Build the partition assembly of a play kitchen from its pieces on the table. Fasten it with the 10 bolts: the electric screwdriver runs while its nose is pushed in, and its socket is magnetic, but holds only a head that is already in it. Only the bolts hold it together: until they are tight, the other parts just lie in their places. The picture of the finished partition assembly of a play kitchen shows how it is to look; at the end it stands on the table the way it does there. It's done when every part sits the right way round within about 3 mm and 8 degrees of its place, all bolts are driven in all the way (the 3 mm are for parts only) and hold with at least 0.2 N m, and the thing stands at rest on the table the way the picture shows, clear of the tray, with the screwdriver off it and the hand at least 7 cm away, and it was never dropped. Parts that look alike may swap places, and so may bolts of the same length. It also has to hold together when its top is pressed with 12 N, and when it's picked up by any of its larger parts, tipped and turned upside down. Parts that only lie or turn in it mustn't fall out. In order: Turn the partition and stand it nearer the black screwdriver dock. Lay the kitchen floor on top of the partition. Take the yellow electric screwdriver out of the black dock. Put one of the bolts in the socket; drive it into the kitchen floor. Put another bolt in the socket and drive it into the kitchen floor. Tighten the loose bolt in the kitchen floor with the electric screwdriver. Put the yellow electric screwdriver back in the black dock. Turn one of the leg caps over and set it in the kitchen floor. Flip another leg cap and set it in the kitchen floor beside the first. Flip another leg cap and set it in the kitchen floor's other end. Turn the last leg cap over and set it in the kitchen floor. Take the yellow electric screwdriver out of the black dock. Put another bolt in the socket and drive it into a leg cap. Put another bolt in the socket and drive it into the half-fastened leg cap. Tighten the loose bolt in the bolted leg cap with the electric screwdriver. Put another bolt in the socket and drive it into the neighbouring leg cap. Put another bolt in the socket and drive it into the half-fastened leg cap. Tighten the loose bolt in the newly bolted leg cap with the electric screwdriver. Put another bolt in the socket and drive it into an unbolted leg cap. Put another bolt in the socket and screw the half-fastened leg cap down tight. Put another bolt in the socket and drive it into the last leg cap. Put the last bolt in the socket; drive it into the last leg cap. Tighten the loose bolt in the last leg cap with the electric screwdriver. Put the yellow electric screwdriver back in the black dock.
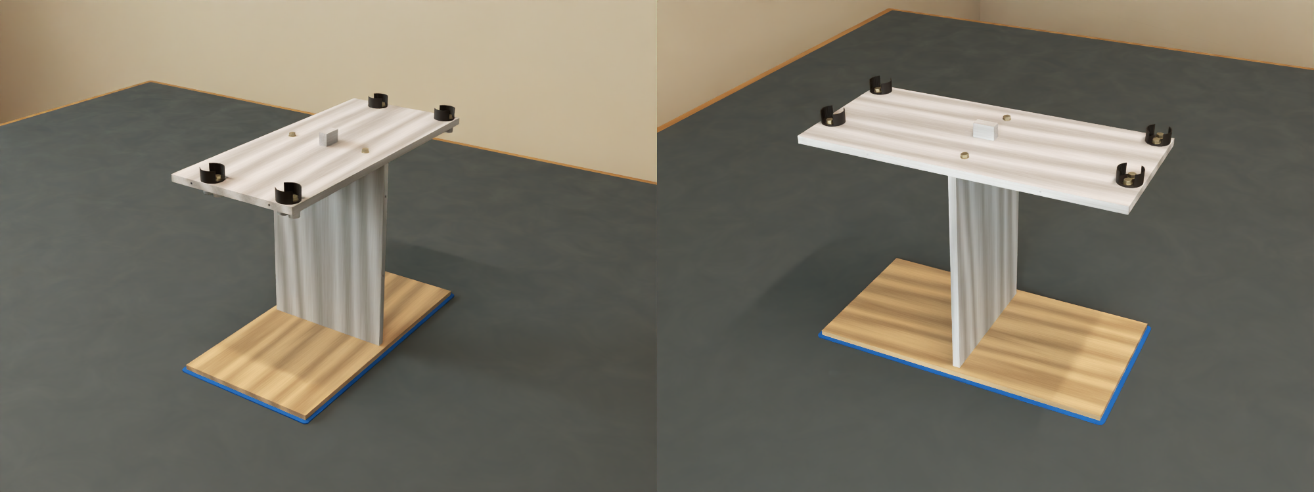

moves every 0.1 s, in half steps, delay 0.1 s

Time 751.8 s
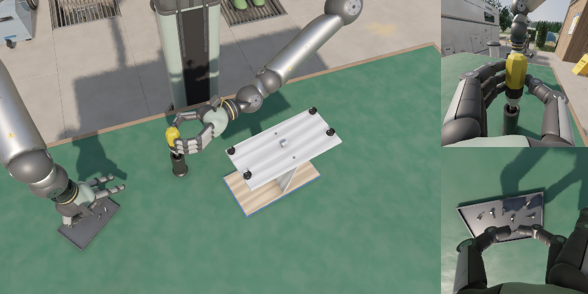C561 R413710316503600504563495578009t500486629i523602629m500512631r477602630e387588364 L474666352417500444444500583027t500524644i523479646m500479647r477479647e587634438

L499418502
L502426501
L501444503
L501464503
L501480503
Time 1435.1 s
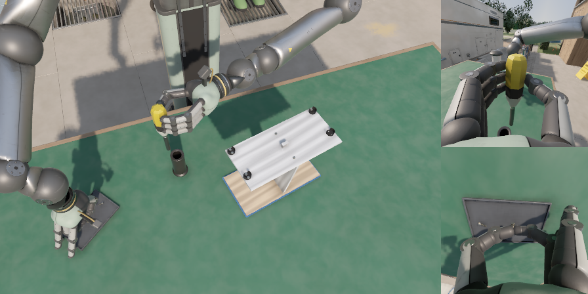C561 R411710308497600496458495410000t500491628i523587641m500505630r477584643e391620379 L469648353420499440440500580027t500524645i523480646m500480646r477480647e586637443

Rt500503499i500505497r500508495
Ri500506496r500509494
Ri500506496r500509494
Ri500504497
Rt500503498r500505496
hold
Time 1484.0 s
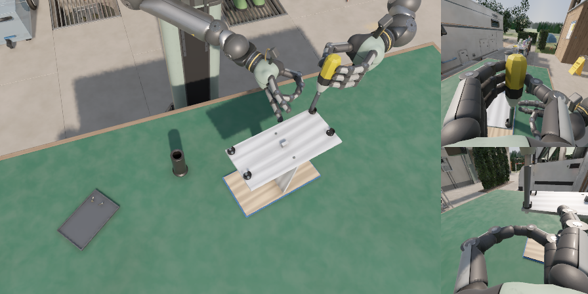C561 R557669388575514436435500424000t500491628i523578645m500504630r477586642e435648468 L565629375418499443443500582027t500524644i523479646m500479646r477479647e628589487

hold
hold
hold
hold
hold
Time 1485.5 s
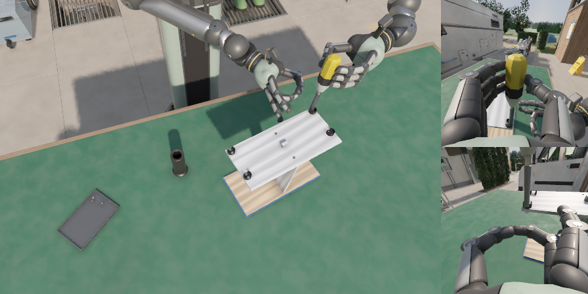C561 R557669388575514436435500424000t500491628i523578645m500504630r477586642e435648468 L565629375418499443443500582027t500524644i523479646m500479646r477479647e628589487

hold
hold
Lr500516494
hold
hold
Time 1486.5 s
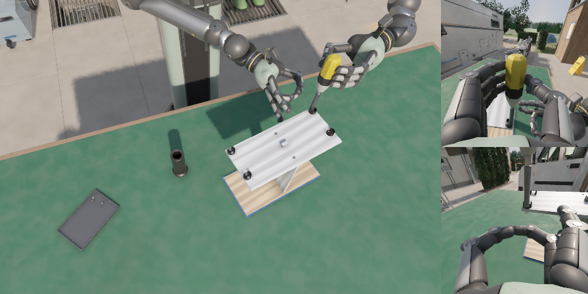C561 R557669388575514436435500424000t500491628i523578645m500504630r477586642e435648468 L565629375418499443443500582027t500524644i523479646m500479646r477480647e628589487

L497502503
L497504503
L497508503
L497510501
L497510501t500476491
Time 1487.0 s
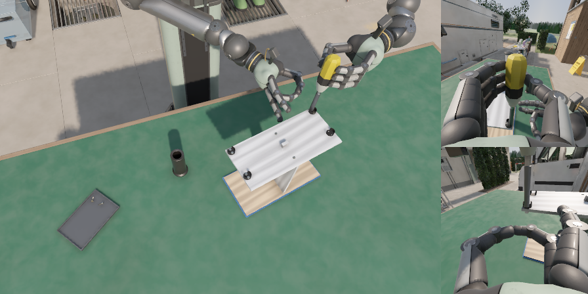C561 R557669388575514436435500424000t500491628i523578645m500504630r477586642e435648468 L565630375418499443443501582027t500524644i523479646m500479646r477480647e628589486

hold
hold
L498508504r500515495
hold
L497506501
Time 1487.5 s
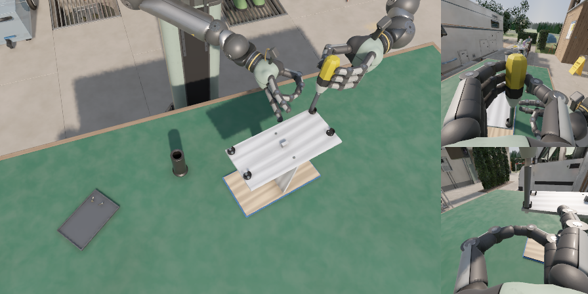C561 R557669388575514436435500424000t500491628i523578645m500504630r477586642e436648468 L565631375418498443443501582027t500524645i523480646m500480646r477480647e627590486

L497506501
Lt500476490
hold
hold
hold
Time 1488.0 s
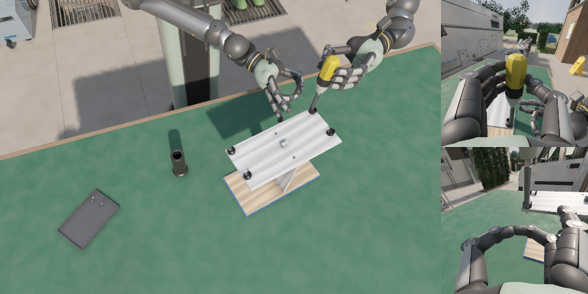C561 R557669388575514436435500424000t500491628i523578645m500504630r477586642e436648468 L565631375418499443443501582027t500524645i523480646m500480646r477480647e627590486

hold
Lm500511497r500513496
Lt500474489
Lt500475490m500513496r500515495
hold
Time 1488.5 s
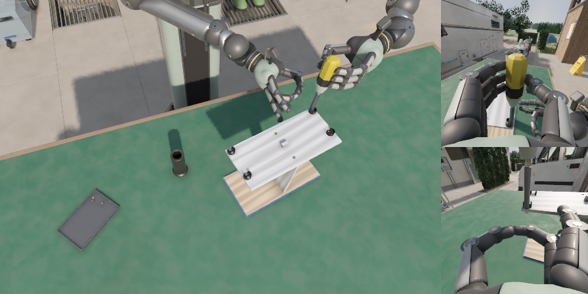C561 R557669388575514436435500424000t500491628i523578645m500504630r477586642e436648468 L565631375418499443443501582027t500524645i523480646m500480646r477480647e627590486

hold
hold
hold
hold
hold
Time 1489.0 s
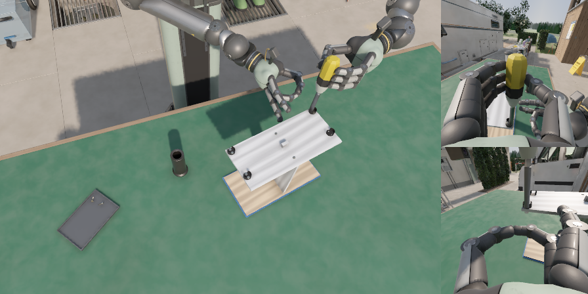C561 R557669388575514436435500424000t500491628i523578645m500504630r477586642e436648468 L565631375418498443443501582027t500524645i523480646m500480646r477480647e627590486

hold
hold
hold
hold
hold
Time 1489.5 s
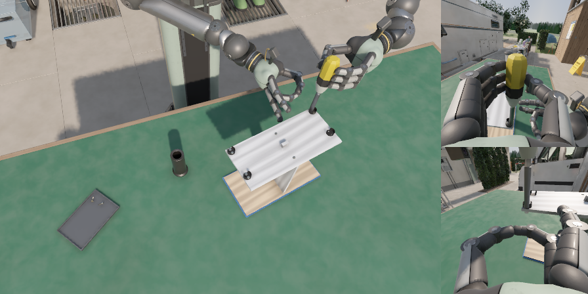C561 R557669388575514436435500424000t500491628i523578645m500504630r477586642e436648468 L565631375418498443443501582027t500524645i523480646m500480646r477480647e627590486

hold
hold
hold
hold
hold
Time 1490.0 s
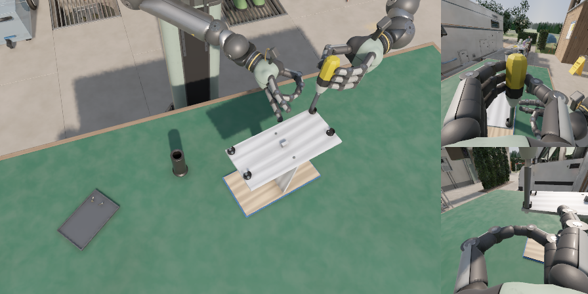C561 R557669388575514436435500424000t500491628i523578645m500504630r477586642e436648468 L565631375418498443443501582027t500524645i523480646m500480646r477480647e627590486

hold
hold
hold
hold
hold
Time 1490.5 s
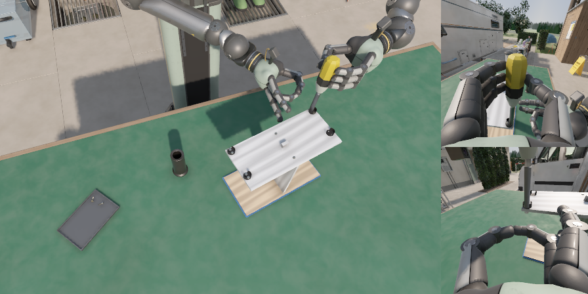C561 R557669388575514436435500424000t500491628i523578645m500504630r477586642e436648468 L565631375418498443443501582027t500524645i523480646m500480646r477480647e627590486

hold
hold
hold
hold
Lr500515495
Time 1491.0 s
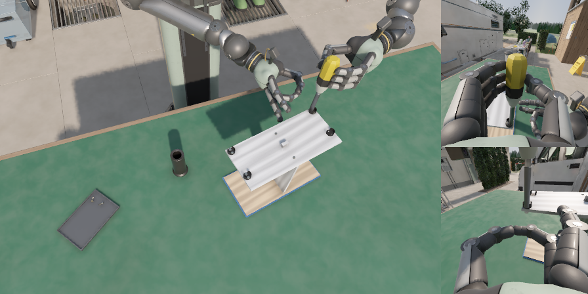C561 R557669388575514436435500424000t500491628i523578645m500504630r477586642e436648468 L565631375418498443443501582027t500524645i523480646m500480646r477480647e627590486

hold
hold
hold
hold
hold
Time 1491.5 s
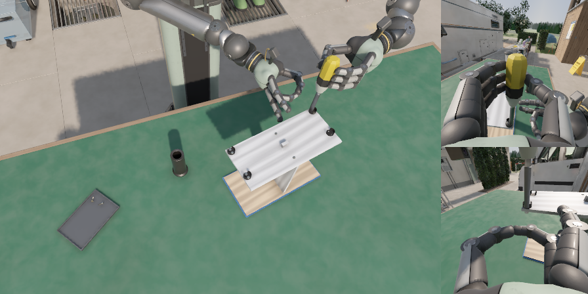C561 R557669388575514436435500424000t500491628i523578645m500504630r477586642e436648468 L565631375418498443443501582027t500524645i523480646m500480646r477480647e627590486

hold
hold
hold
hold
hold
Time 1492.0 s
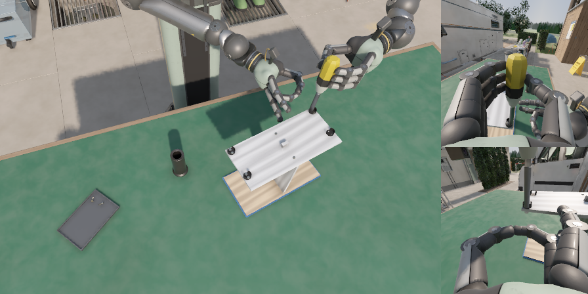C561 R557669388575514436435500424000t500491628i523578645m500504630r477586642e436648468 L565631375418498443443501582027t500524645i523480646m500480646r477480647e627590486

hold
hold
hold
hold
hold
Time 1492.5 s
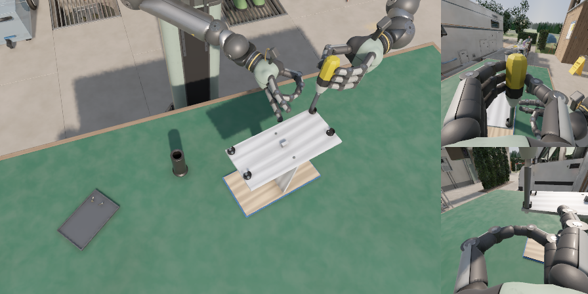C561 R557669388575514436435500424000t500491628i523578645m500504630r477586642e436648468 L565631375418498443443501582027t500524645i523480646m500480646r477480647e627590486

hold
hold
hold
hold
hold
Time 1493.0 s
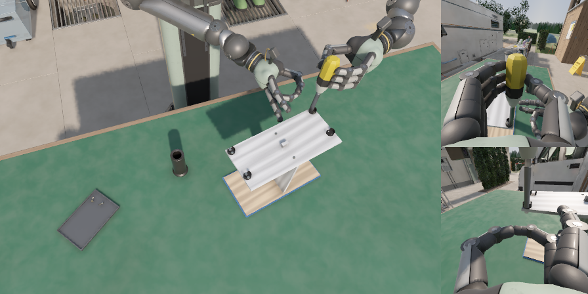C561 R557669388575514436435500424000t500491628i523578645m500504630r477586642e436648468 L565631375418498443443501582027t500524645i523480646m500480646r477480647e627590486

hold
hold
hold
hold
hold
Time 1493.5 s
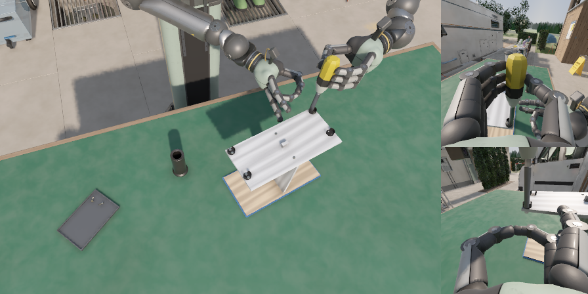C561 R557669388575514436435500424000t500491628i523578645m500504630r477586642e436648468 L565631375418499443443501582027t500524645i523480646m500480646r477480647e627590486

Lm500513496
hold
hold
hold
hold
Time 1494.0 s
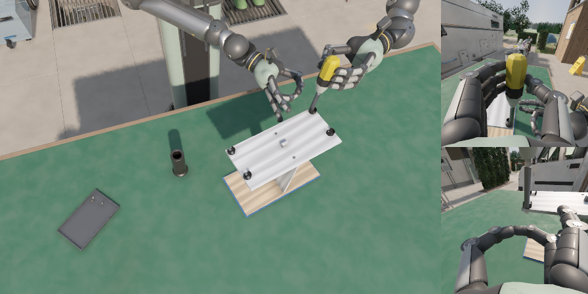C561 R557669388575514436435500424000t500491628i523578645m500504630r477586642e436648468 L565631375418498443443501582027t500524645i523480646m500480646r477480647e627590486

hold
hold
hold
hold
hold
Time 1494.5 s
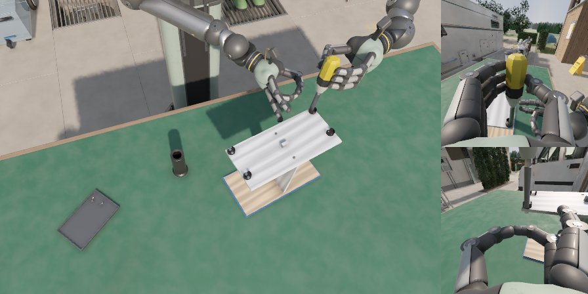C561 R557669388575514436435500424000t500491628i523578645m500504630r477586642e436648468 L565631375418498443443501582027t500524645i523480646m500480646r477480647e627590486

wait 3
R497498501t500504498i500501500m500493496r500503498
R494496504t500501499i500509496m500498498r500504497 L500504500
R486496507499498502500t500497500i500517491m500504499r500511492 L502502496505500502500
R472500510497496503500t500495501i500517489m500508501r500516487 L504502491511500505500
R456506507495492507500t500495501i500512492 L507502484516500507500
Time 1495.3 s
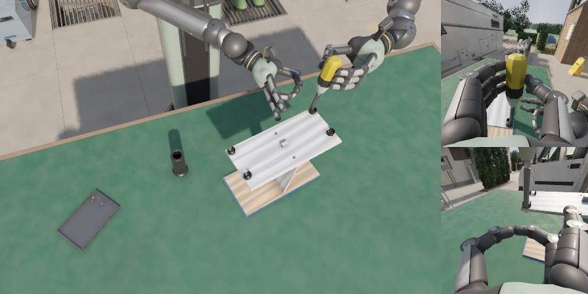C561 R556669389576514436436499423000t500490628i523589640m500506630r477590639e434648468 L565630374418499443443498582027t500524645i523480646m500480646r477480647e627590486

R436510502495484511500i500506496m500505501 L511502474521500511500
R420516498494480515500i500505496r500507493 L514504467527500514500
R407520492491478520500r500507494 L516508463532500516500
R399522491492474523500i500504497r500504496 L519512462534500517500
R395520491493474525500i500504496r500504496e379476436 L519514467530500517500
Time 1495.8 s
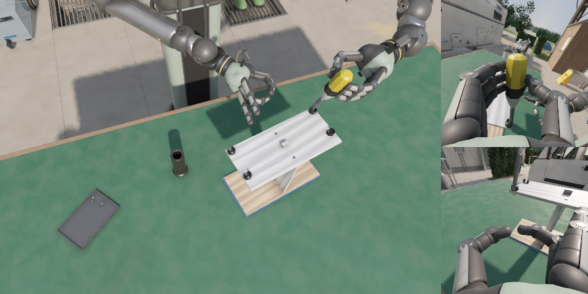C561 R533674388584524451453485413009t500486629i523599633m500512631r477601631e405647459 L570632364418502443446469578027t500524645i523480646m500480646r477480647e627594479

R397516492492476529500i500504496r500502498 L516510474525500513500
R398512493492476529500r500504496 L509504484516500507500
R398512495493476530500r500504496 L502494495
R398510495495476533500 L496480505496500498500
R398508495495478533500 L489470510489500495500
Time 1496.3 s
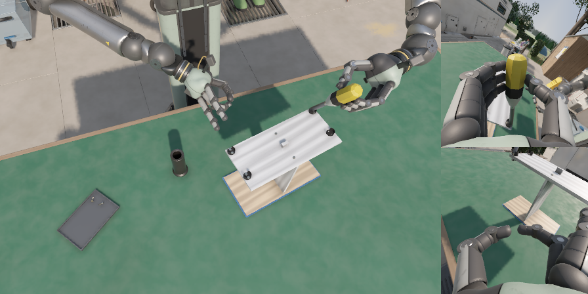C561 R507678387584543466478470407009t500486629i523602629m500512631r477600631e381637446 L573633360417503444448457574027t500524645i523479646m500480646r477480647e626596476

R398508495495478531500 L477470512486500492500
R397508496495478531500 L463474510486500492500
R397510496494482528500 L444482504490502493500
R398512493492484527500 L426490500494502493500
R400512489493484525500 L408500495496502494500
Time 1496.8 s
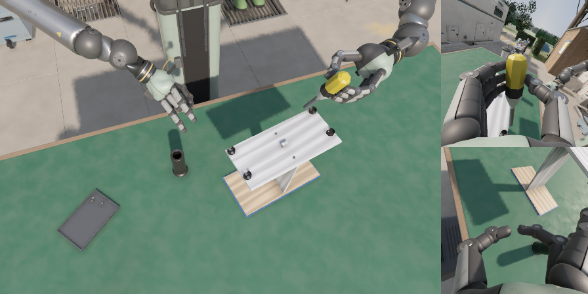C561 R479681385573565479506463407009t500486629i523602629m500512631r477600631e360615429 L563627362417503444446468578027t500524645i523479646m500480646r477480647e627594478

R401514483493488525500e465400441 L401508492498502495500
R403514473495490526500 L398514488
R409514463497492527500 L399516486500500496500
R417518451500494526500 L400518485498500495500e479540454
R425522441500496526500 L402516485498500495500
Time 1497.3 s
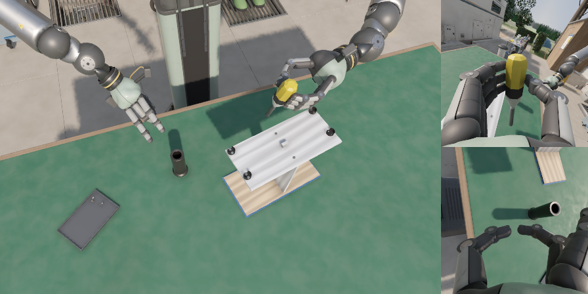C561 R453686378557580483525463411009t500486629i523602629m500512631r477600631e351588413 L536631358417506445446472579027t500524645i523479646m500480646r477480647e623603470

R434524432501498527500 L402518485498498495500
R441526426506498527500 L402522485496498494500
R445526421508498527500 L402522484496498494500e459544443
R451528417508498527500 L403522482498498495500
R455530417508498527500 L401522481498498495500
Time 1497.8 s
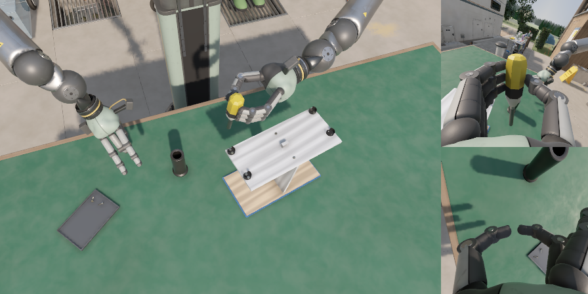C561 R435693357537592487535474410009t500486629i523603629m500512631r477600631e354593408 L509637353418508444443477579027t500524645i523479646m500480646r477480647e614615456

R458530416510498528500 L401524483497498492500
R458530416510500528500 L402522484497498492500e441538446
R460530417510500528500 L404524484498498495500
R462532422510498526500e573530423 L409524484498498495500
R465532430509498524500 L416526487498498495500
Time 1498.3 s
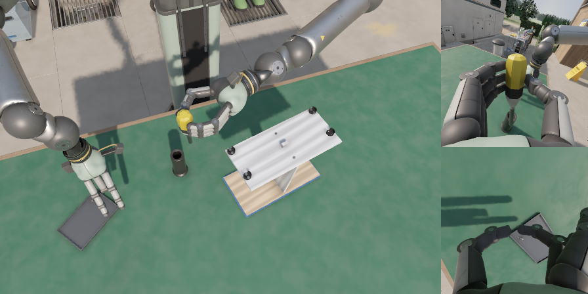C561 R423702333513599496540491409009t500486629i523603629m500512631r477600631e370612395 L481644347419512442441483579027t500524645i523479646m500480646r477480647e598627442

R470528443505500519500 L432522490498498495500i500514495
R480526461502500516500 L450516494
R490518483502500510500 L475508498498500499500
R498510495500500504500 L490506502498500499500e491500490
R500504500
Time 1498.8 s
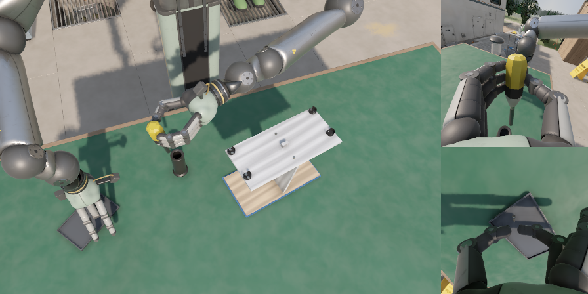C561 R416710322500600502541502409009t500486629i523603629m500512631r477600631e384615382 L467650344420514442440486579027t500524645i523480646m500480646r477480647e584633434

hold
hold
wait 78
Lt500475489
Lr500514495
hold
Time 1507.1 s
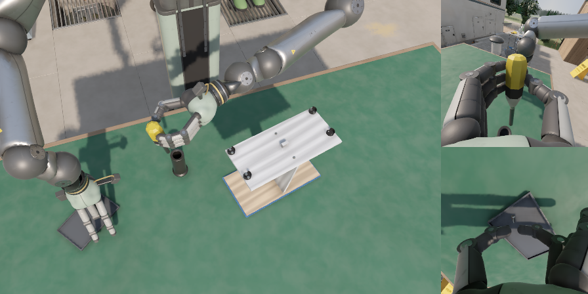C561 R416710321499600501541501409009t500486629i523603629m500512631r477600631e384615382 L467650344420514441440486579027t500524644i523480646m500480646r477480647e585633434

hold
Lr500515495
Lt500476490
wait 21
R501500503
R500508504
R502516505
R502518505
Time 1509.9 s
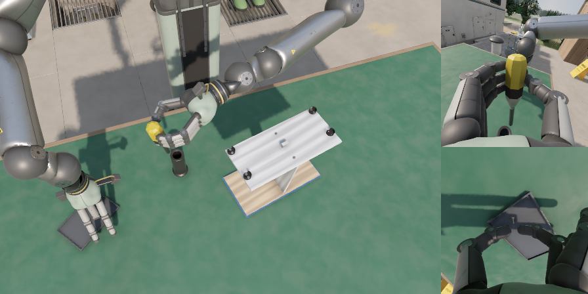C561 R416711322499600501541501409009t500486629i523603629m500512631r477600631e384616382 L467650344420514441440486579027t500524644i523480646m500480646r477480647e585633434

R503514503
R501508503
R501502503
hold
R500498504
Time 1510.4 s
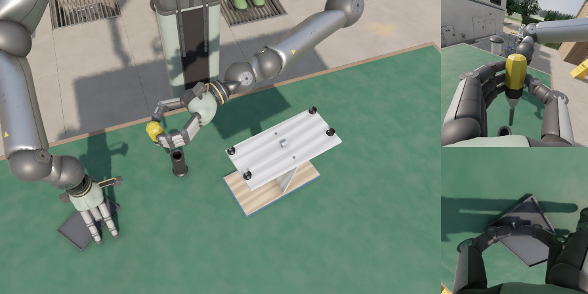C561 R416715322499600501541501409009t500486629i523603629m500512631r477600631e386617382 L467650344420514441440486579027t500524644i523480646m500480646r477480647e585633434

hold
hold
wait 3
R501500503
R501504503
R501506503
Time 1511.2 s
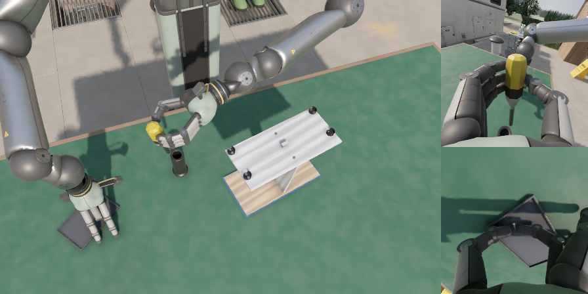C561 R416715322499600501541501409009t500486629i523603629m500512631r477600631e386617382 L467650344420514441440486579027t500524644i523480646m500480646r477480647e585633434

R501508503
R501510503
Rt500501501m500500501r500503498 L501498503
Rt500504501m500496501
R500506504
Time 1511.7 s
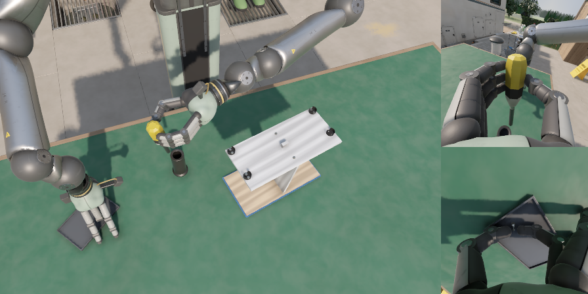C561 R416716322499600501541501409008t500486628i523603629m500512629r477600631e386618382 L467650344420514441440486579027t500524644i523480646m500480646r477480647e584633434

hold
Rt500503501m500497501
R500506504t500503501m500497501
Rm500497501
Rt500498501m500501501
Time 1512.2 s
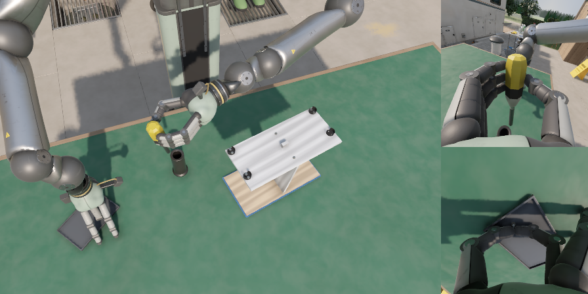C561 R416716322499600501541501409000t500491628i523603629m500506629r477602629e386618382 L467650344420514441440486579027t500524644i523480646m500480646r477480647e584633434

Rt500499500i500499501m500498500r500499501
Rt500502499i500496504m500496498r500494505
Rt500503498i500494505m500494497
R500506504t500503499i500494505r500494505
Ri500494505r500494505
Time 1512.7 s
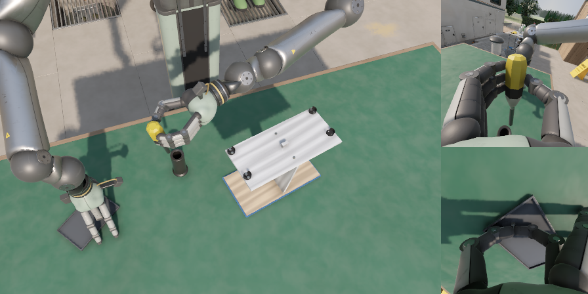C561 R416716322500600501541501409000t500491627i523600631m500506629r477600631e386618382 L467650344420514441440486579027t500524644i523480646m500480646r477480647e585633434

Ri500494505r500494505
Ri500494505r500494505
Ri500494505r500494505
Ri500494505r500494505
R499504506i500493505r500492506
R499502506i500491506r500491506
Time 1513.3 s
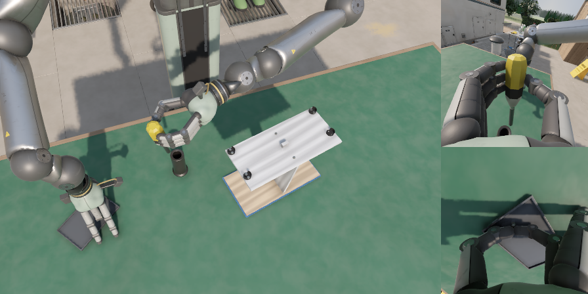C561 R416716321500600500541500409000t500490627i523598634m500505629r477598633e386618382 L467650344420514441440486579027t500524644i523480646m500480646r477480647e585633434

R499500508t500504498
R498496510i500494505m500494497r500494505
R498492510i500493505r500493505
R499484508
R499472506i500493504r500493504
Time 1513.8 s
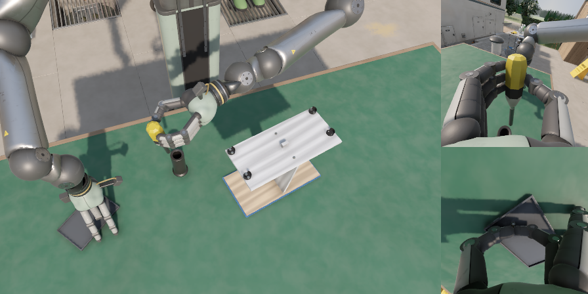C561 R416714322500600500541500409000t500491628i523593637m500505629r477593637e385617382 L467650344420514441440486579027t500524644i523480646m500480646r477480647e585633434

R501466503i500494504r500494504
R501476503i500494503r500494503
R501490503i500494503r500494503
Ri500497502r500497502
Ri500496502r500496502
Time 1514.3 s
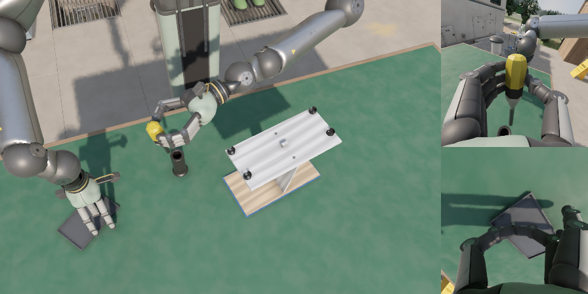C561 R416710322499600501541501409000t500491628i523582643m500505629r477583643e383615382 L467650344420514441440486579027t500524644i523480646m500480646r477480647e585633434

hold
Ri500499500r500499500
Ri500499500r500499500
Ri500499500r500498500
Ri500497501r500497501
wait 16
Rt500504499
hold
hold
Rm500493495
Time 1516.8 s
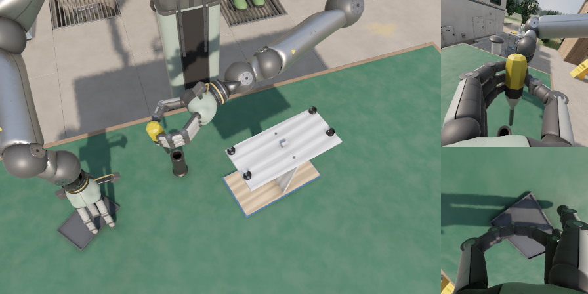C561 R416710322499600501541501409000t500491628i523578645m500506630r477577645e384615382 L467650344420514441440486579027t500524644i523480646m500480646r477480647e585633434

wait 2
Rt500503498
hold
R503496503501500498500
R508494506501502492500
R518492508501504483500e490492502
R529490515504506471500
R535488520506508461500
R543486526507510453500
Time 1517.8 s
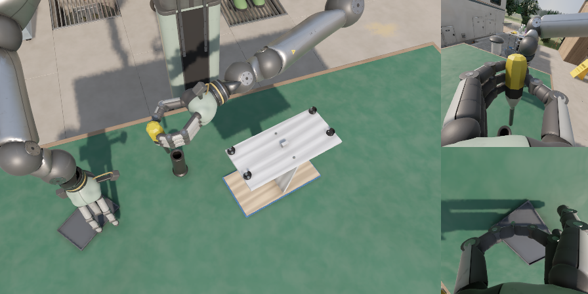C561 R420708323512599503538498408000t500491628i523578645m500506630r477577645e381614383 L467650344420514441440486579027t500524644i523480646m500480646r477480647e585633434

R549482528508512447500
R552482531509514445500
R551482533509514445500
R552484536510514443500
R551484538509514445500
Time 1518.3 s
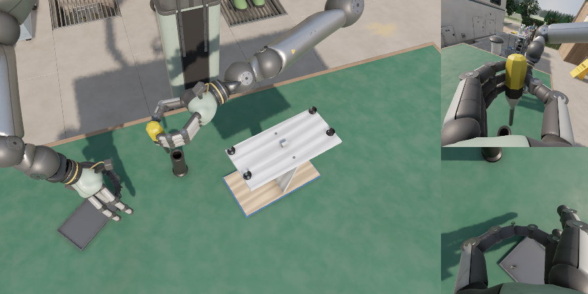C561 R434704331557582506524490404000t500491628i523578645m500506630r477577645e376617392 L467650344420514441440486579027t500524644i523480646m500480646r477480647e585633434

R550482539509514445500
R551482544509514445500
R548482545510516448500
R550482546510518448500
R549482548508520447500
